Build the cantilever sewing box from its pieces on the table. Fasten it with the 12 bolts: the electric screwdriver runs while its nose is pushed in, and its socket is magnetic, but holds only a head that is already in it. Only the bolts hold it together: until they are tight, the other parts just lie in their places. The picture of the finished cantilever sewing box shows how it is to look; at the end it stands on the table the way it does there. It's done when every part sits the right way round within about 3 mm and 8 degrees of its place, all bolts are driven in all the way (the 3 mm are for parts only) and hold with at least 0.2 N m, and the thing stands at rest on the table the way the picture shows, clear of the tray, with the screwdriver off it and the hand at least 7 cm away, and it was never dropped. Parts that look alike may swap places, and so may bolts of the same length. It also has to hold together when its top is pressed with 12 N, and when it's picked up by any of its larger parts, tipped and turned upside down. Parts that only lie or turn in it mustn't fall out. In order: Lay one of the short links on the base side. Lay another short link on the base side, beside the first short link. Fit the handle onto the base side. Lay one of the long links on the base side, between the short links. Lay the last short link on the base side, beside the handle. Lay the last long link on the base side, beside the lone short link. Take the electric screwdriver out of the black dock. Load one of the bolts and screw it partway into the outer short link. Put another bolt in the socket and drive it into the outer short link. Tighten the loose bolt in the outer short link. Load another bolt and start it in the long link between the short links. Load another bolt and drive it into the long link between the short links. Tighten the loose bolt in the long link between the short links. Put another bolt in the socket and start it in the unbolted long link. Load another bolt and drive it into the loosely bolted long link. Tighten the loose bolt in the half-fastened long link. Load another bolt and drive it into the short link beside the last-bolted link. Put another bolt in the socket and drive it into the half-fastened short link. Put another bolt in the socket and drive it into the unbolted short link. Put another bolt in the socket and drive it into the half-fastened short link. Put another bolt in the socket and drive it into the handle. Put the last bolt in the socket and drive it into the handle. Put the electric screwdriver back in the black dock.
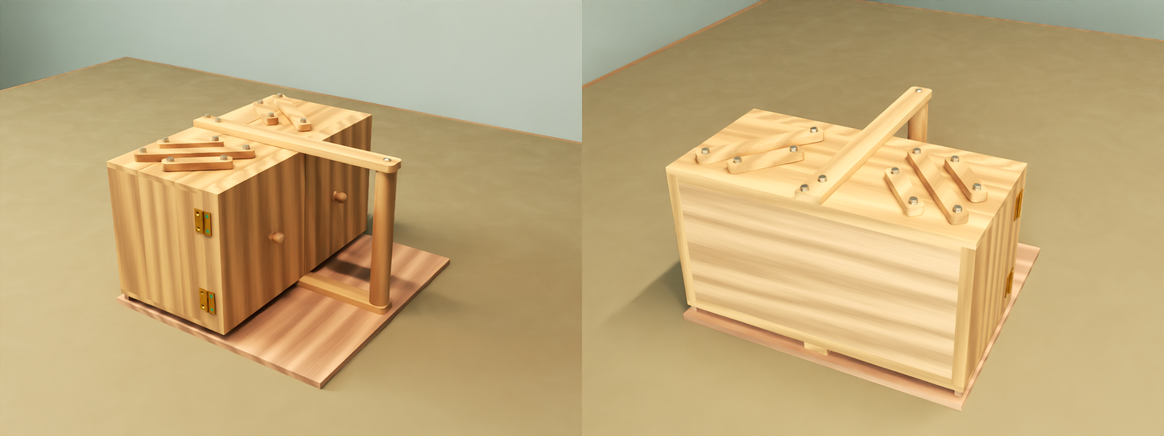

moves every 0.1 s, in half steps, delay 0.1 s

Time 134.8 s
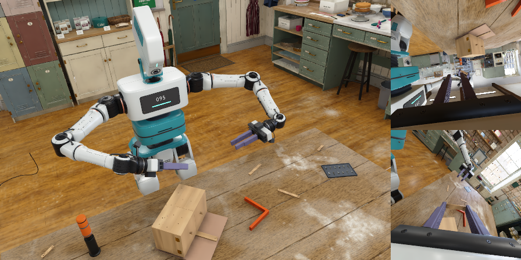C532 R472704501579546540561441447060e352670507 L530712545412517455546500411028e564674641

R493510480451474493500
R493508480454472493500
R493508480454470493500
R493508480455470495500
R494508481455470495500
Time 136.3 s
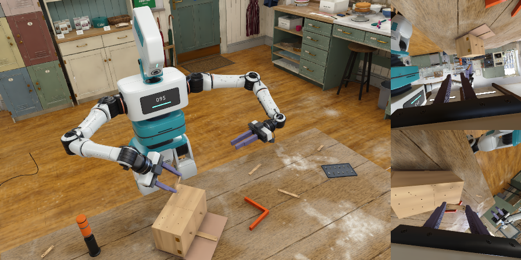C532 R466712483554580527524454586060e366665503 L530712545412517455546500411028e564674641

R494508481466456501500
R493510483469456501500
R490510480469454501500
R491508478470454503500
R493506480470454503500
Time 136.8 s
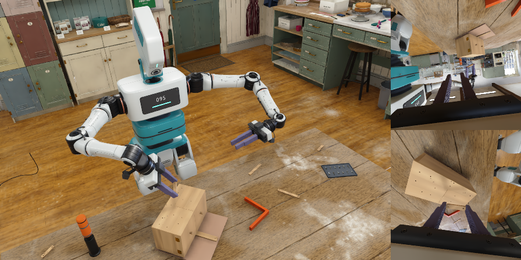C532 R464714477543587522483484597060e373664502 L530712544412517455546500411028e564674641

R493508480471452504500
R491508478474452504500
R490508477474452504500
R491506478476450506500
R493506480477448507500
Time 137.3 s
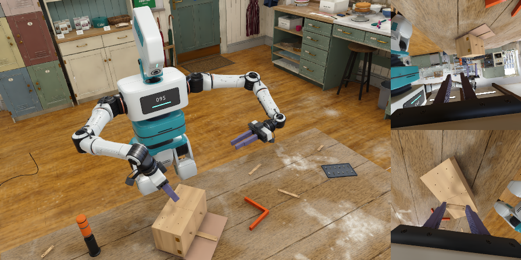C532 R462716471531594516441506581060e379663502 L530712544412517455546500411028e564674641

R493508480478448506500
R491508481480450507500
R491506481480450507500
R493504480483448507500
R491504478484446509500
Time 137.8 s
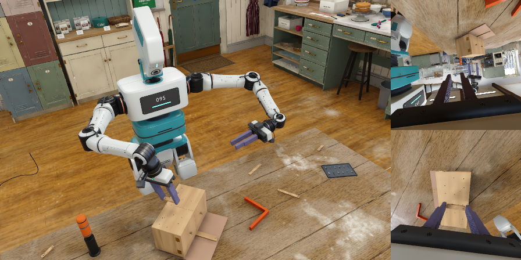C532 R460718466519598509410513541060e386661502 L530712545412517455546500411028e564674641

R490506480485446510500
R490506480487448512500
R491508481489450512500
R493512483491452511500
R493518483492458509500
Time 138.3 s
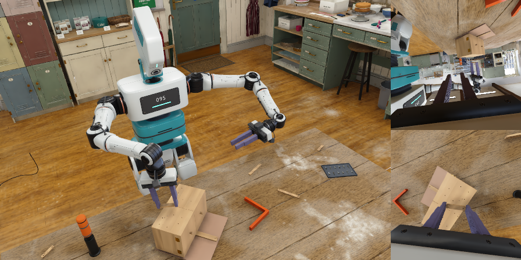C532 R458719461505600503401506491060e394660504 L530712545412517455546500411028e564674641

R495530488494468508500
R498540494496480504500
R499536496
R499524499500498500500
hold
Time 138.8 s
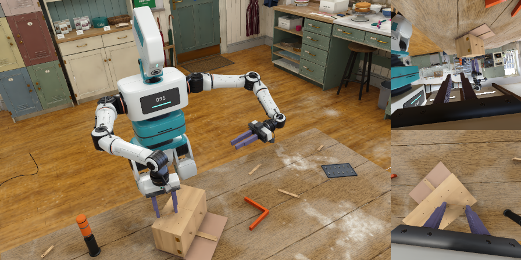C532 R457728458500600500405500470060e396664504 L530712544412517455546500411028e564674641

hold
hold
R500500500
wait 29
R500502500
R500506503
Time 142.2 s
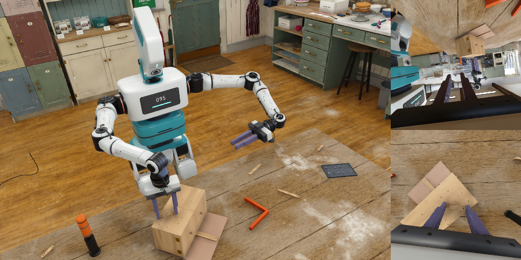C532 R457729459500600500405500470060e396664504 L530712545412517455546500411028e564674641

R500508506
R500510506501498501500
R500510506
R500510506
R498508504
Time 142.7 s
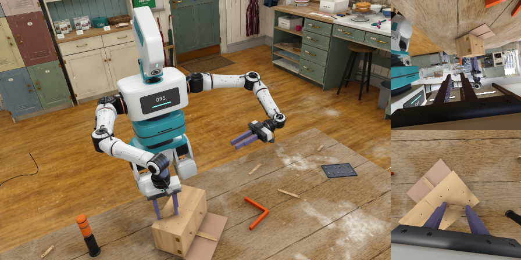C532 R457731460500600501405500469060e395665503 L530712545412517455546500411028e564674641

R500508503
R500506500
R500506500
hold
hold
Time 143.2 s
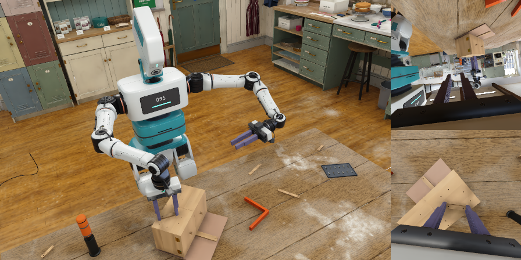C532 R457732460500600500405500469060e395665503 L530712545412517455546500411028e564674641

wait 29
R500504500501500501515
R500504500501500501508
hold
R500502500
hold
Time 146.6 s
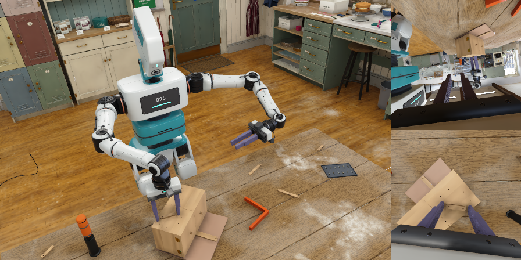C532 R457732460499600501405499469070e396666503 L530712545412517455546500411028e564674641

hold
R500500500
R500488500
R500474500
R500468500
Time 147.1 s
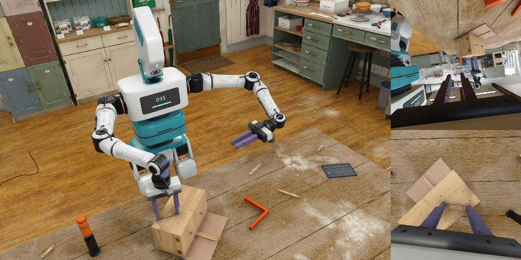C532 R457730460499600501405499469068e396664504 L530712544412517455546500411028e564674641

R501468499
R501474499
R500482500
R500490500
hold
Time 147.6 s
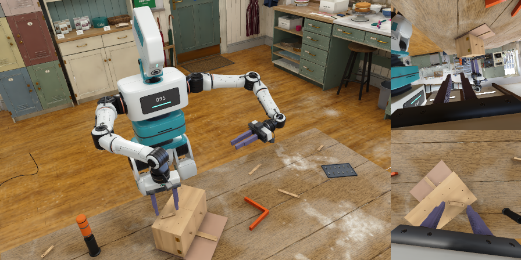C532 R457724460499600501405499469068e396661504 L530712545412517455546500411028e564674641

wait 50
R497498500500502500500
R489488499500510500500
R476476500500522500500
R460462501500536500500
R448450498500548500500
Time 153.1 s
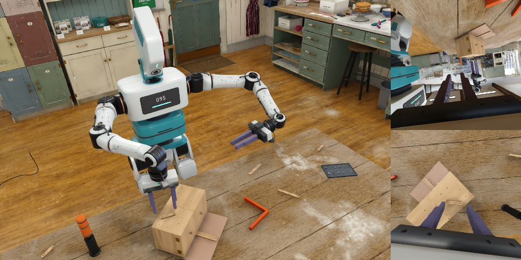C532 R453720460499600501402499480068e391659503 L530712545412517455546500411028e564674641

R439446495500554500500
R435450493500556500500
R432458493500556500500
R428466494500556500500
R421476495501556501500
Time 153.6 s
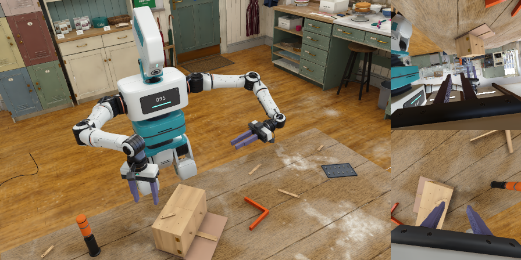C532 R435707458500600500405500532068e375654503 L530712545412517455546500411028e564674641

R418482495501556501500
R417488497500556503500
R418494498499556501500
R418498498500556500500
R415500498500556500500
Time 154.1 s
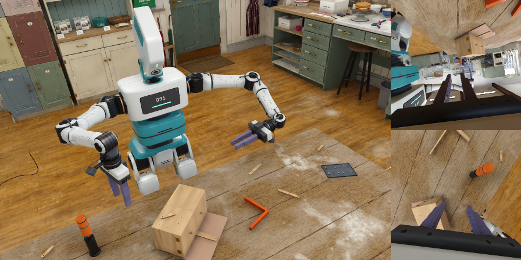C532 R412703457500600500436500577068e357654507 L530712545412517455546500411028e564674641

R414502496500556500500
R414500496501556501500
R412498495501556501500
R413498492500556500500e453500526
R410500492499556501500
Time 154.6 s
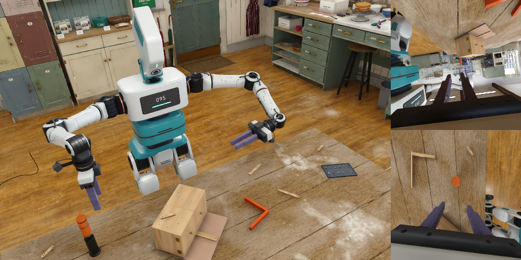C532 R388703456500600501485499599068e342656513 L530712545412517455546500411028e564674641

R410500492499556501500
R413502492500556500500
R415502492500556500500
R420506494500556503500
R424514496500556503503
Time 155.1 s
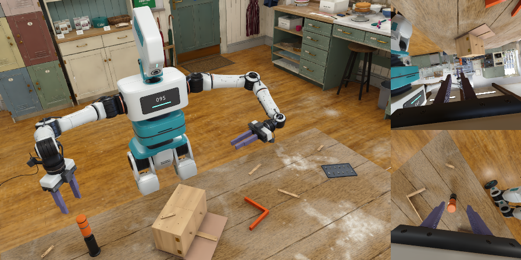C532 R364704453500600500538500592068e332658519 L530712545412517455546500411028e564674641

R428522494500556500500
R430528493500554500500
R434534495499554501500
R438542496499556501494
R446548497500556500500
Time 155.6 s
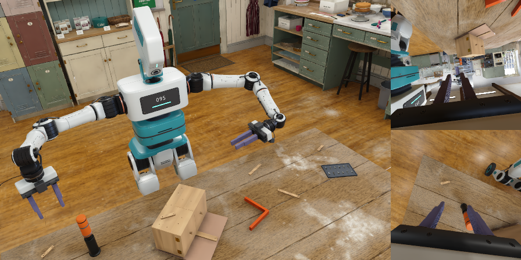C532 R344711452500600500580500559071e327662524 L530712545412517455546500411028e564674641

R452556497500556500493
R456564496499556501500
R460570498499556501500
R465576499499556501500
R466578498500556500497
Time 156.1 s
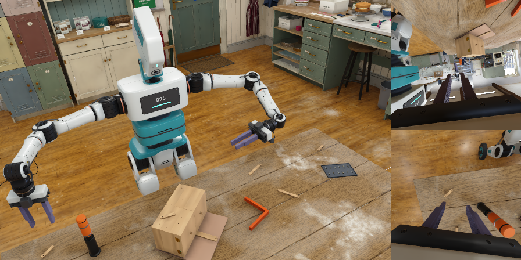C532 R332728452500600501600500509064e324666526 L530712545412517455546500411028e564674641

R469578498499554499500
R472578498497550500500
R473576500499544501500e504510496
R477572499500536500500
R485562498500524500500
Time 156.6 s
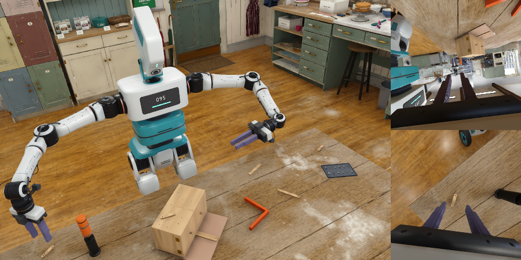C532 R324750451500600500593500462061e325670525 L530712545412517455546500411028e564673641

R492552500499512501503
R497536500
R499524501
R500514500
R500506500500500500496
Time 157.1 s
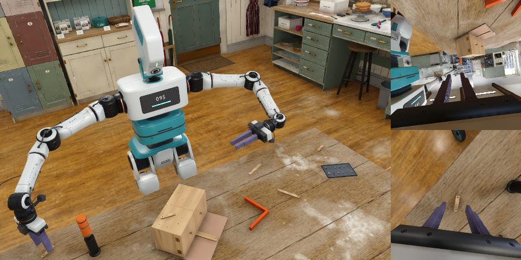C532 R322761452500600500589500454064e327673523 L530712545412517455546500411028e564673641

hold
hold
R501498499500498500506
hold
R500500500
